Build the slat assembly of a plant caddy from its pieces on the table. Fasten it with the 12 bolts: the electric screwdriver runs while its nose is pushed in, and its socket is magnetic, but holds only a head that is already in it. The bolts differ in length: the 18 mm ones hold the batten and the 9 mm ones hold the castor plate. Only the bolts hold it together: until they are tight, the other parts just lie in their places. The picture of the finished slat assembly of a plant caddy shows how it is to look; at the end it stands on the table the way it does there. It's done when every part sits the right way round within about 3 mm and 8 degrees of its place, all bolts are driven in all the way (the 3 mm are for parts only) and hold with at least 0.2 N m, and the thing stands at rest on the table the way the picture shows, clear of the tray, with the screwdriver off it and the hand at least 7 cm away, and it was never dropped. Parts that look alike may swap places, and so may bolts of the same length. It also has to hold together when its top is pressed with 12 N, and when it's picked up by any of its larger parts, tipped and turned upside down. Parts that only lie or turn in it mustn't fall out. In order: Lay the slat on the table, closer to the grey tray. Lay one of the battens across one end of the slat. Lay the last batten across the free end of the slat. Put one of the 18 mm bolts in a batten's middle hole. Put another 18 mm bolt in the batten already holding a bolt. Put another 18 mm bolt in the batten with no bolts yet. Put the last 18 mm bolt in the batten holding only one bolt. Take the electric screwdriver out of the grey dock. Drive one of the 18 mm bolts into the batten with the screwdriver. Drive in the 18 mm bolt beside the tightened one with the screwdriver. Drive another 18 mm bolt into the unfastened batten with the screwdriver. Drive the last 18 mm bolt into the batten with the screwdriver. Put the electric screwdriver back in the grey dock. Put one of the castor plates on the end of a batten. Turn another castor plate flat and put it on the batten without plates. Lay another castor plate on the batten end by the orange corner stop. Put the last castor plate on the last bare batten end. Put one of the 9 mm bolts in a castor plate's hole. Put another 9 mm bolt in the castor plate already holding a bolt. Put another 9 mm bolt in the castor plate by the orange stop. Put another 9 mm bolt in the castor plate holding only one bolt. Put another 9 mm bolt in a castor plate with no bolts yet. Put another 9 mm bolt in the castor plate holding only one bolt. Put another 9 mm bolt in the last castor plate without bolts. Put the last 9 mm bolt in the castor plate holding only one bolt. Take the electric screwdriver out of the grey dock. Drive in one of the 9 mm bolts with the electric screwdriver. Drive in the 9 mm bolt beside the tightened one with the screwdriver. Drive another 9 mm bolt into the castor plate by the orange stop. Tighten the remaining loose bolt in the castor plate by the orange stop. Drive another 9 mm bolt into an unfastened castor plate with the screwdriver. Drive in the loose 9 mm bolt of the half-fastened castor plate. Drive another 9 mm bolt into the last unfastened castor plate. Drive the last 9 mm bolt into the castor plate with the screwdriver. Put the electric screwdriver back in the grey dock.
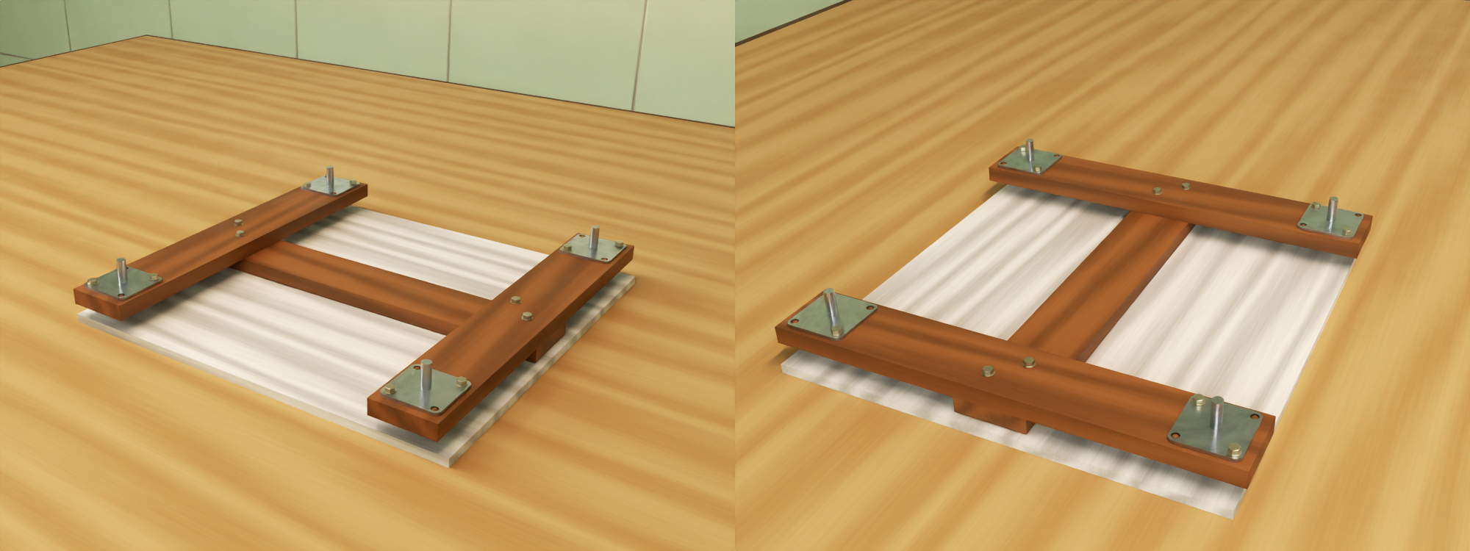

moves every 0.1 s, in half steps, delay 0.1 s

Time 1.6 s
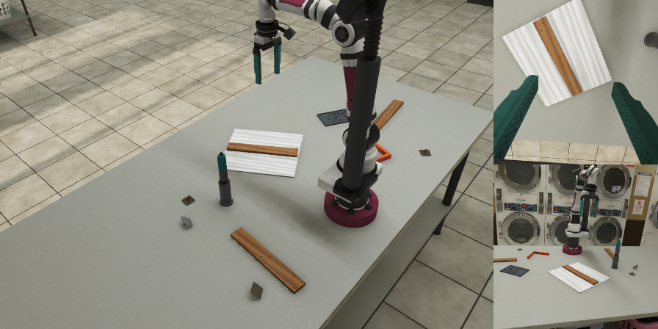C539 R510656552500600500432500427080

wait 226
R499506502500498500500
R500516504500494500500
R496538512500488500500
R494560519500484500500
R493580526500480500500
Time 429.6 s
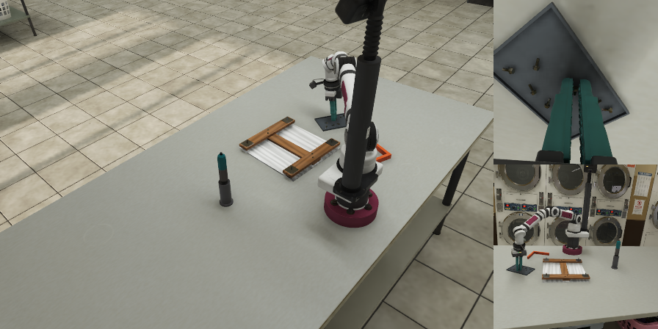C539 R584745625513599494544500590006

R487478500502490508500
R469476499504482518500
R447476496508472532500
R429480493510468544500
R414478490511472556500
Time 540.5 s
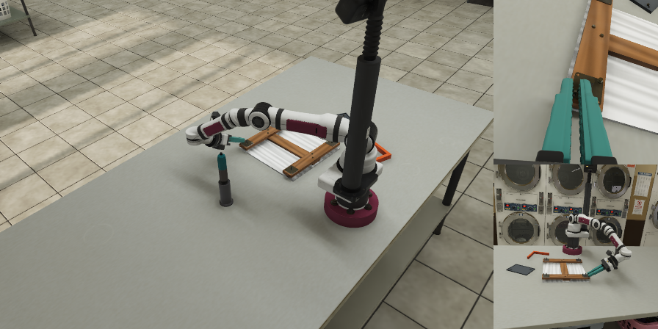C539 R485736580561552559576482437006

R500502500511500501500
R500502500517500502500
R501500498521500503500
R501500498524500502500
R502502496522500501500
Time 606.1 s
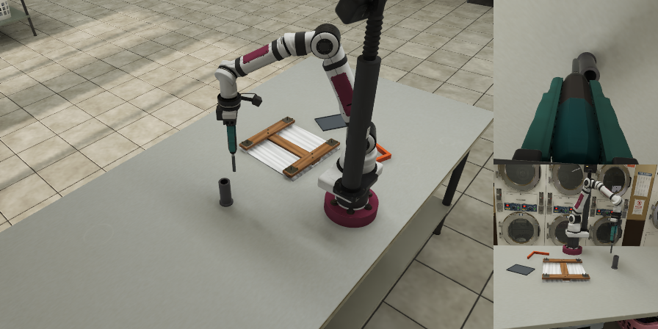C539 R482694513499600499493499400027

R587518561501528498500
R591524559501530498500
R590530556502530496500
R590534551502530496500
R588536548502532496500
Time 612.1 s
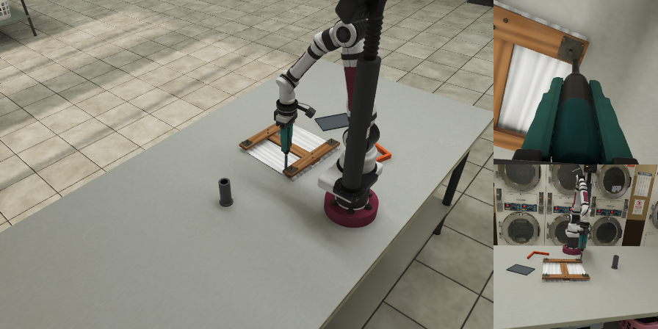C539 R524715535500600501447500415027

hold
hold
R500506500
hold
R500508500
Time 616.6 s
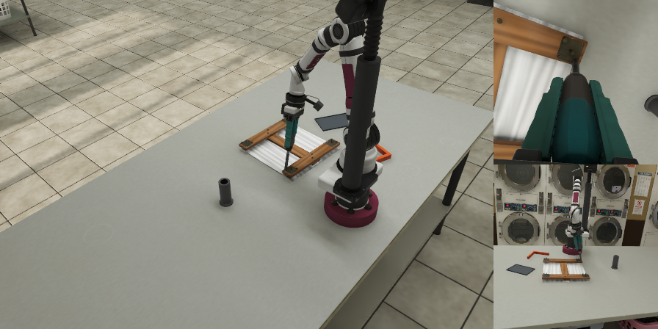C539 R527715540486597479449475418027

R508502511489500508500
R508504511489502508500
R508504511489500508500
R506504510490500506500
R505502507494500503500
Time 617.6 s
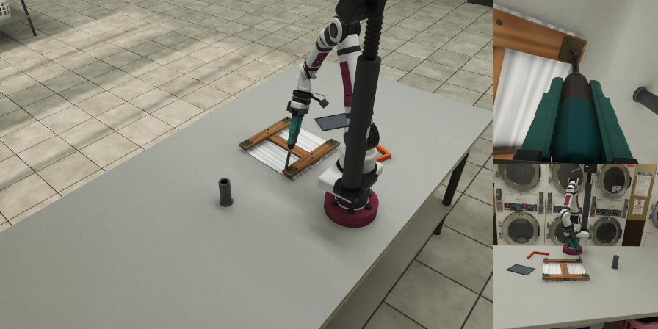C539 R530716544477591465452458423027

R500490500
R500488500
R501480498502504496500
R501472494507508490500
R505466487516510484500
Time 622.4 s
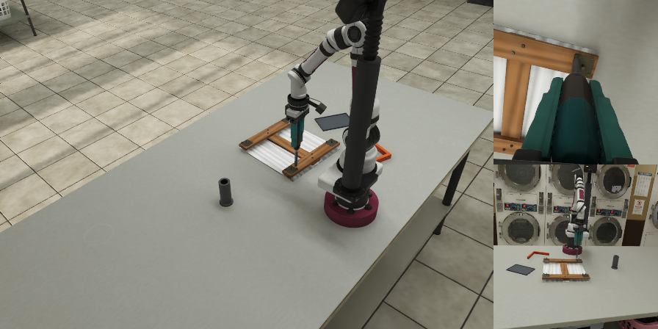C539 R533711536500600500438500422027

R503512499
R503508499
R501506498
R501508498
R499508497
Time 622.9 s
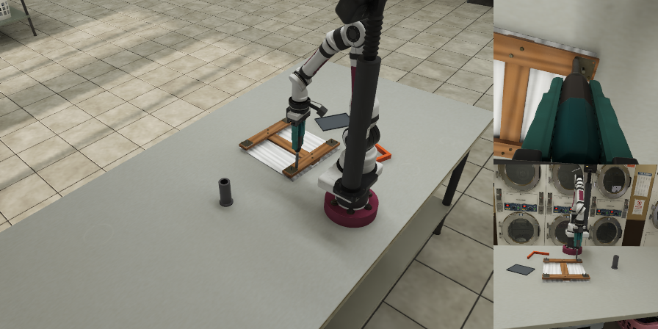C539 R534713535500600500438500422027

R500510496
R500510496
R501510498
R501510498
R501512498
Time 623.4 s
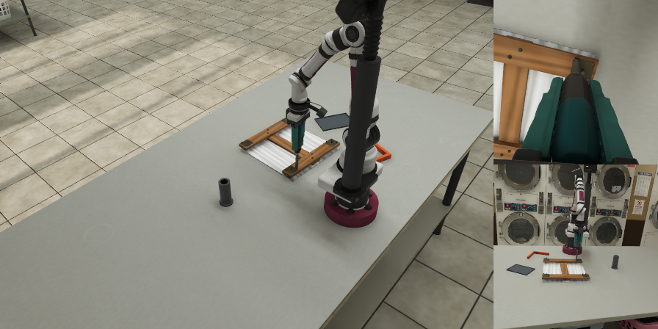C539 R534714535500600500438500422027

hold
hold
R501514498
hold
hold
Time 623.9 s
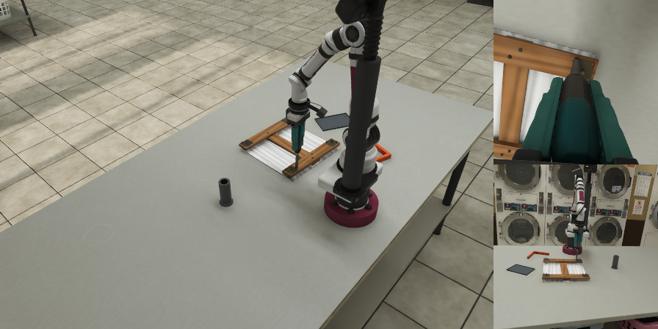C539 R534714535500600500438500422027

hold
R499516497
hold
hold
hold
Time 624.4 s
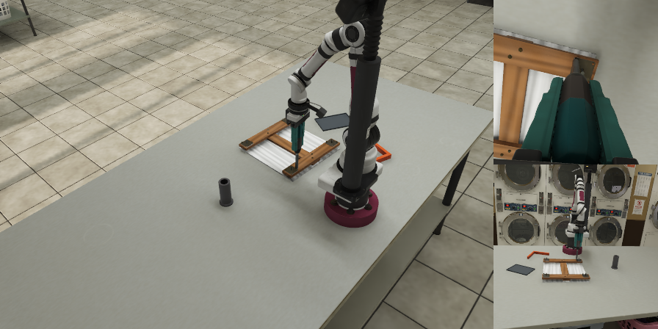C539 R534714535500600500438501422027

hold
hold
R501518498
hold
hold
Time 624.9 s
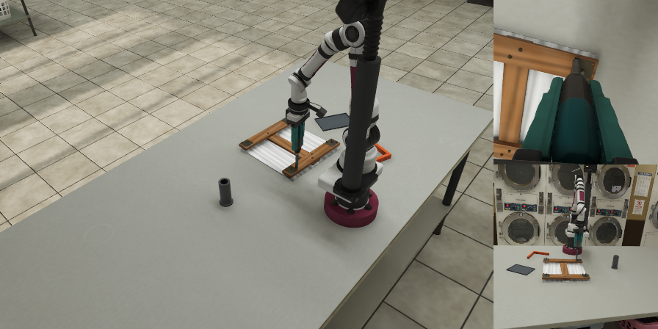C539 R534714535500600500438500422027

hold
hold
hold
hold
R501520498
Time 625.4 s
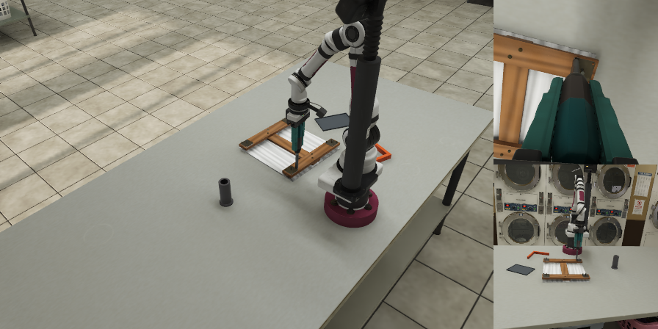C539 R534714535500600500438500422027

hold
hold
hold
hold
hold
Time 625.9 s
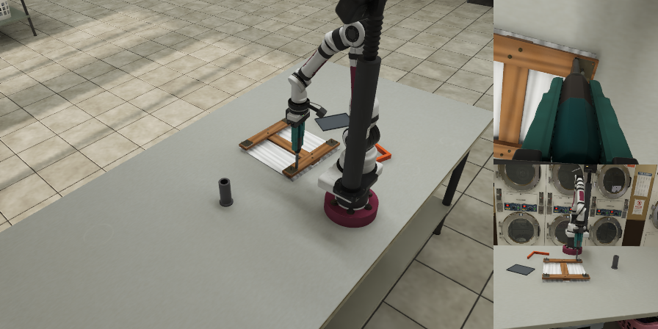C539 R534714535500600500438500422027

hold
hold
hold
hold
R501514498
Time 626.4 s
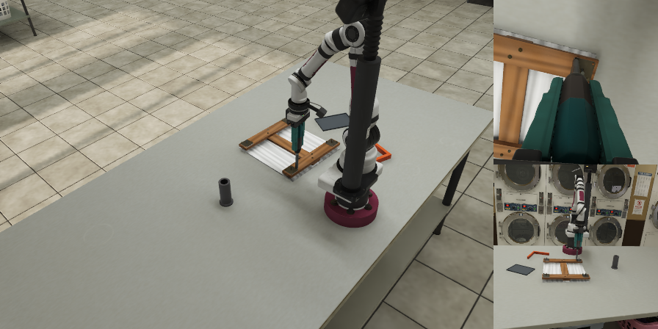C539 R534714535500600500438500422027

R499504497
R499496497
R499492497
R501496498
R500498500
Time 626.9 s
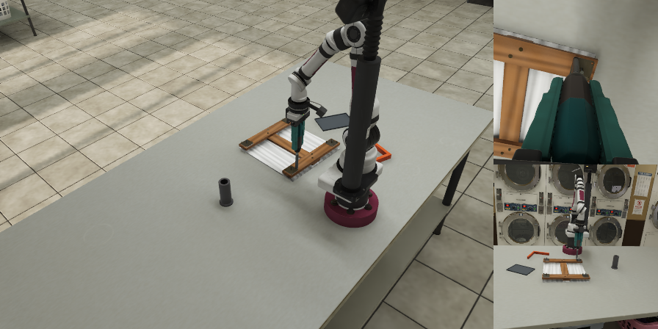C539 R534713535500600500438500422027

R499500502
R498500499
hold
R501500498
R503502499
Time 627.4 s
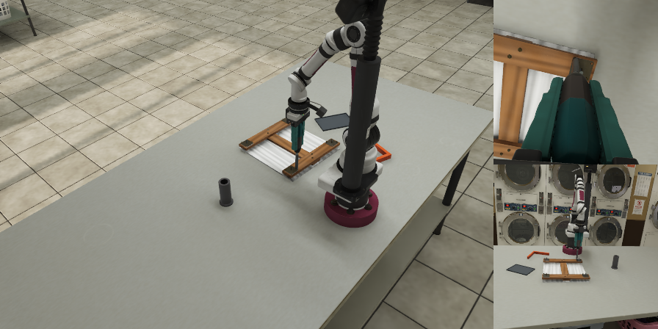C539 R534713535500600500438500422027

hold
R502500501
R501500503
hold
R497500501
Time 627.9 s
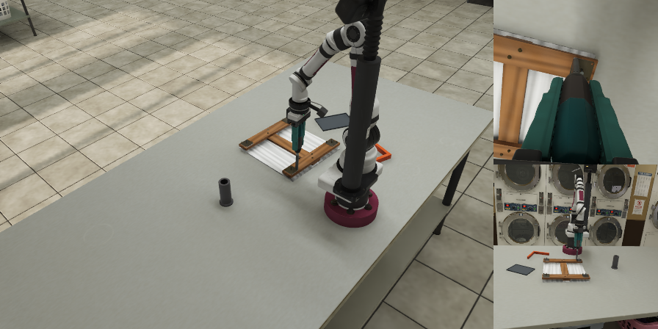C539 R534714535499600499438499422027

R497502501
R497502501
R498502499
R500504500
hold
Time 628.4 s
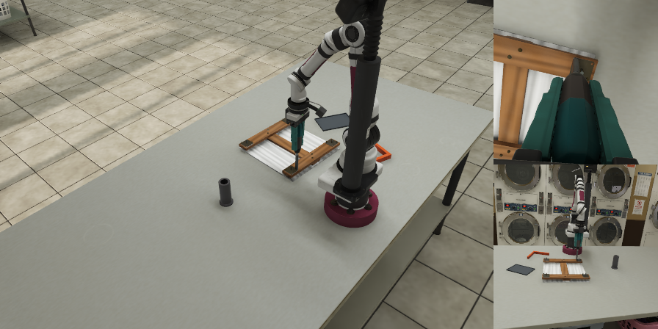C539 R534714535501600500438500422027

R500506500
R500508500
hold
hold
hold
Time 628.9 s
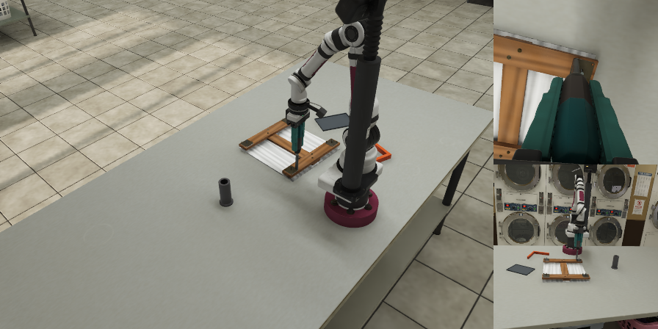C539 R534714535500600500438500422027

hold
hold
R500506500
hold
R500506500
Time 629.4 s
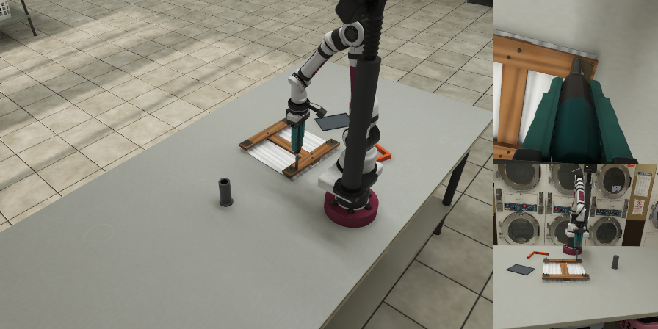C539 R534715535500600500438500422027

hold
hold
hold
hold
R500506500
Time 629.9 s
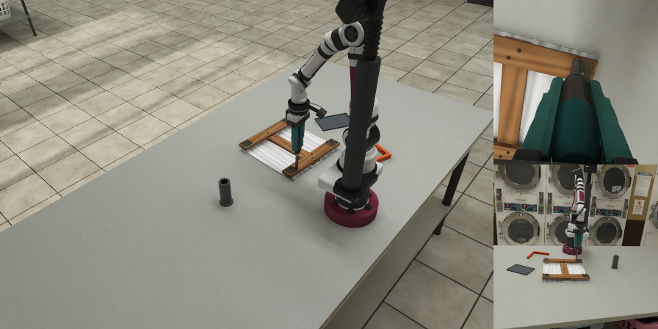C539 R534715535500600500438500422027

hold
R502506501
hold
hold
hold
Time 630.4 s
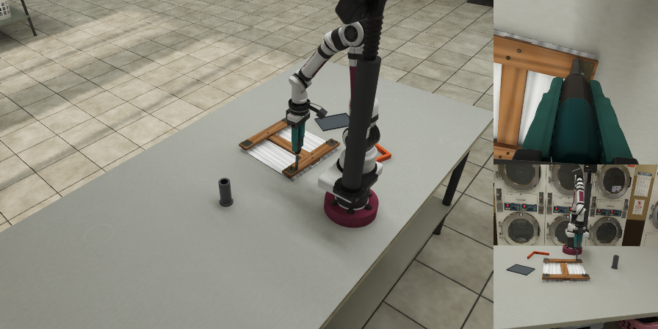C539 R534715535500600499438499422027

R500506500
hold
R500506500
R500506500
hold
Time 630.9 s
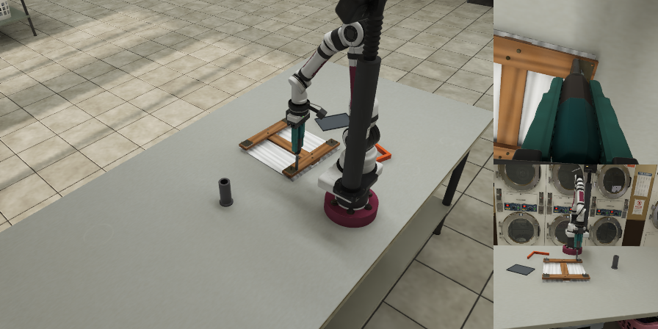C539 R534715535500600499438500422027

R500506500
hold
R500508500
hold
hold
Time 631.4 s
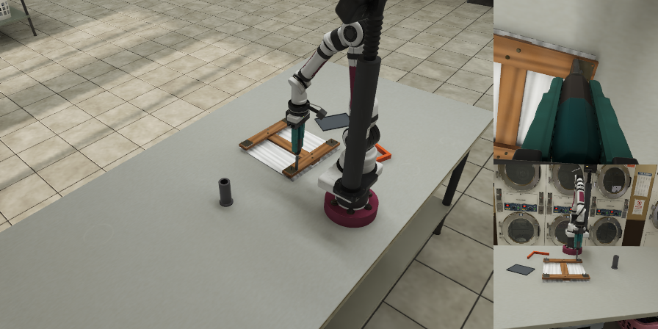C539 R534716535500600500439500421027

hold
hold
hold
hold
R500508500
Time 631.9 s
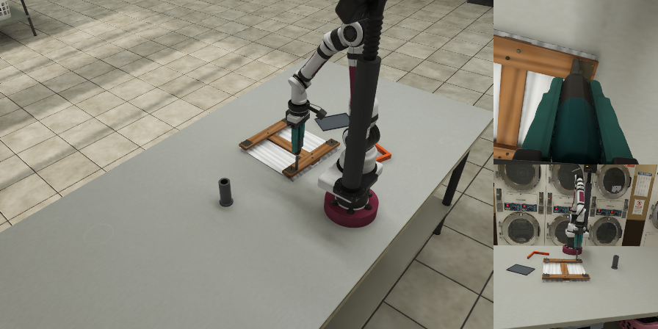C539 R534716535500600500438500422027

hold
hold
hold
hold
R500510500
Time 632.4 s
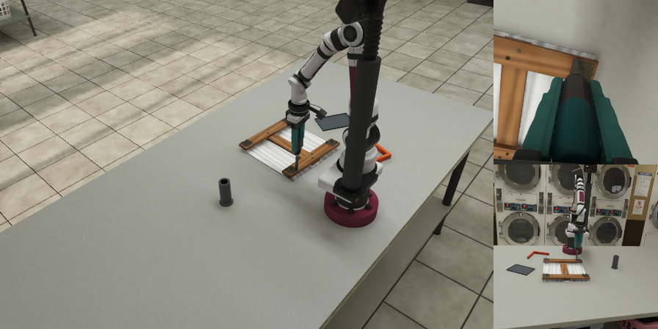C539 R534716535500600500438500422027

hold
hold
R502510501
hold
hold
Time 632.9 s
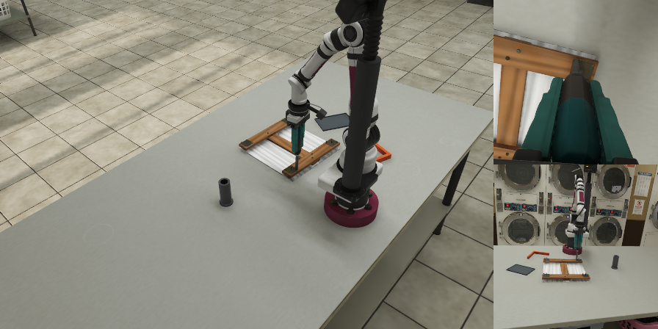C539 R534716535500600499438499422027

hold
hold
hold
hold
hold
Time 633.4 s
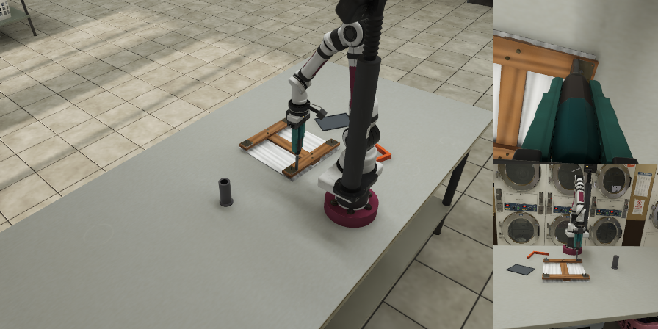C539 R534716535500600499438499422027

hold
hold
hold
R500508500
R500502500
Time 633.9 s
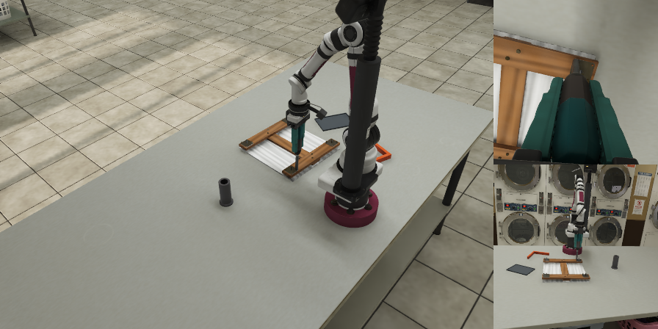C539 R534716535500600499438499422027

R500498500
R502496501499500502500
R503498504495500504500
R506500506493500505500
R507500508492500507500
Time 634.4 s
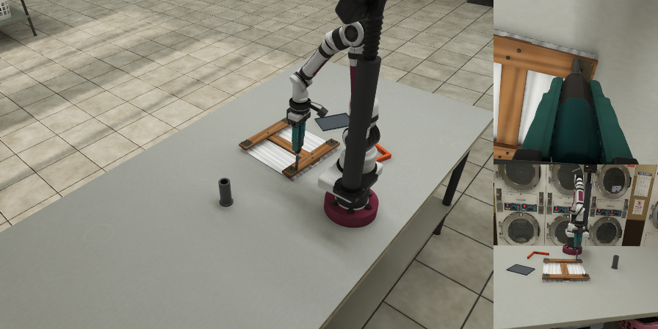C539 R534715535498600497438497422027

R509502509489500508500
R509502512488500509500
R509502512488500509500
R508502511488500509500
R509502509488500509500
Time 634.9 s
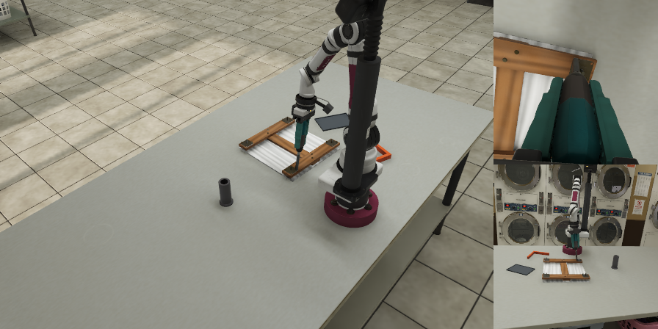C539 R536715538489598486439482423027

R509502509488502509500
R509504512486502508500
R509504512486500508500
R509504512488500509500
R508506511491500509500
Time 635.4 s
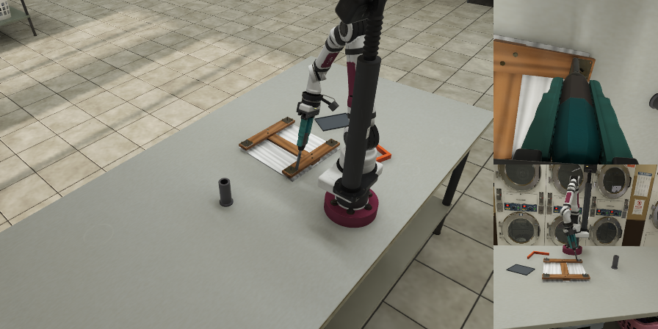C539 R539716541480594474441467426027

R506506510491500509500
R505504507492500507500
R504502505495500504500
R503500504
R501500503500500500500
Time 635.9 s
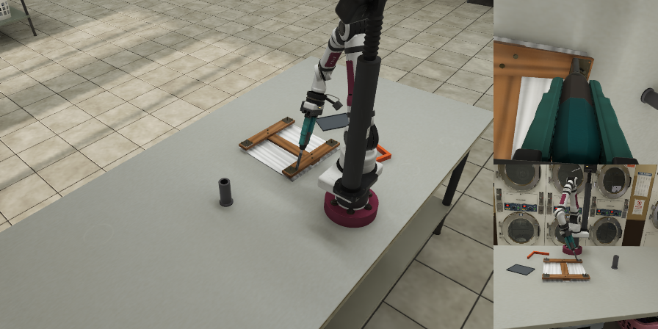C539 R540716543474591467444458429027

R502496501
R500492500
R500490500
R499488502
R503486504500502500500
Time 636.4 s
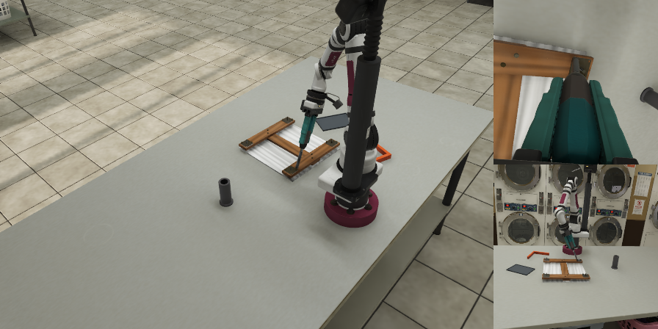C539 R540715543474591467444458429027

R508482511501508498500
R515480522504514493500
R525480534507522488500
R536482547510528485500
R545484556512534482500
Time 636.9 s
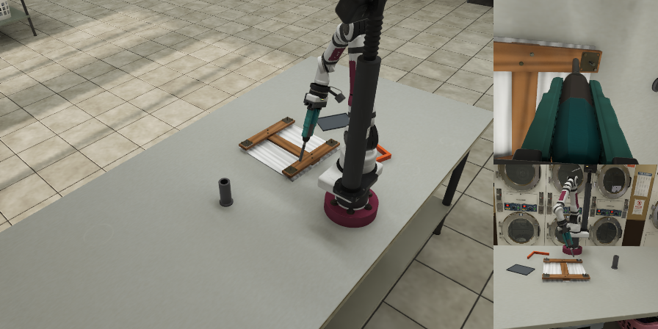C539 R544711548475593473433464435027

R548486562514536478500
R550490563514536478500
R552494567514536478500
R551500569515536476500
R550504568514532478500
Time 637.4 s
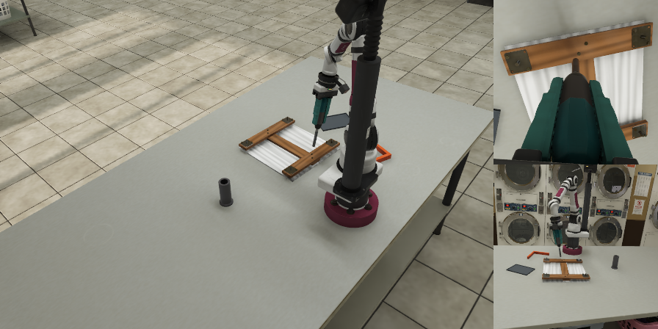C539 R557708564487599490411484457027

R544506561513528480500
R535506549510522485500
R522504530507514490500
R510502515503506495500
R503500506502502496500
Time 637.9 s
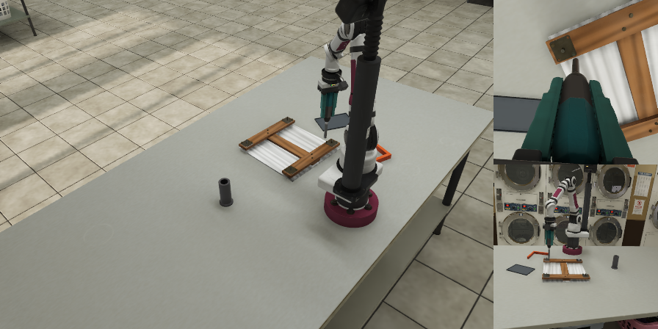C539 R566710576499600500403499475027

hold
hold
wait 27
R501498498
R502500496
R502504492
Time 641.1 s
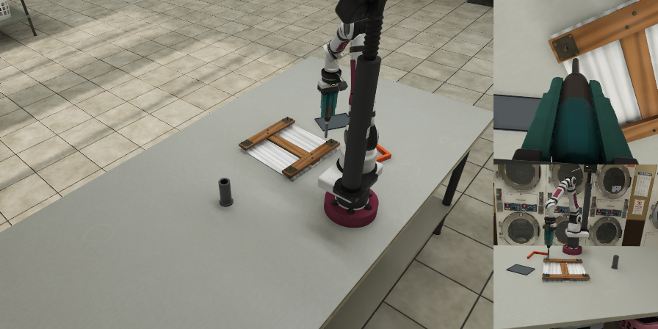C539 R566710577500600500403500475027

R501512489
R501514489
R502514492
R502510496
R501506498
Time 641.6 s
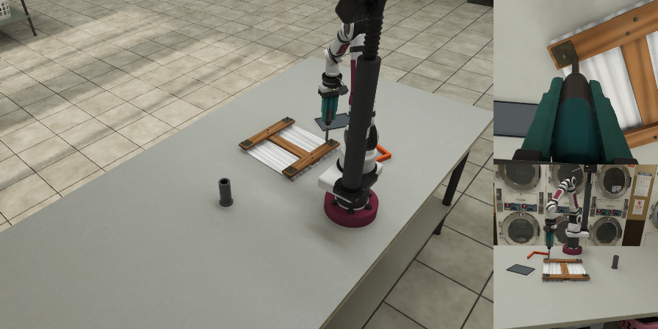C539 R567713574500600500403500475027

R501506498
R500506500
R500508500
hold
R498510499
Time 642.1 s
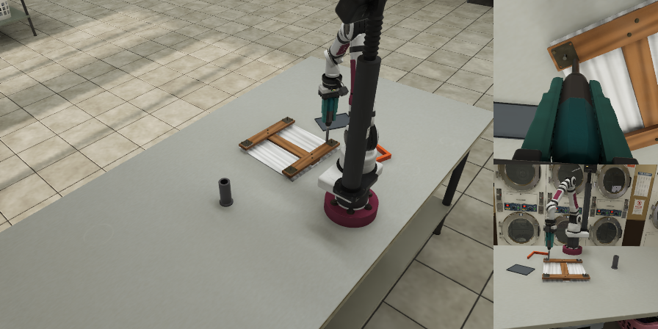C539 R567714574501600500403501475027

R500510500
R501510498
R500510500
hold
hold
